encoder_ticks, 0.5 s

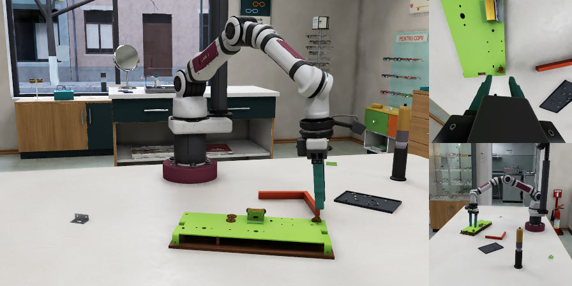R joints -19 56 64 -13 67 117, 503 191 80, 3 9 -100, -87 49 2, 38. Camera 1318 -231 385, -95 22 -20, 23 97 1
1835,2684,2771,1901,2815,3380,38

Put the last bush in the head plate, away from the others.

1835,2688,2777,1906,2801,3403,38
